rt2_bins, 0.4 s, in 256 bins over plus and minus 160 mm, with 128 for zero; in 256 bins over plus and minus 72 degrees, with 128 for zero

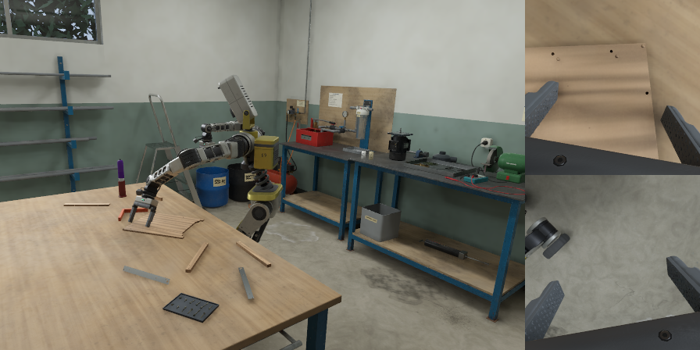R 398 -261 180, 0 0 -100, 88 -47 0, 110. L 434 521 22, 13 50 -86, 96 -29 -3, 110. Base. Camera -538 2019 708, 23 -94 -25, -97 -24 3

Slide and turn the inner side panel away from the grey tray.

0 128 128 128 128 128 128 0 125 82 127 127 128 110 0 128 128 128
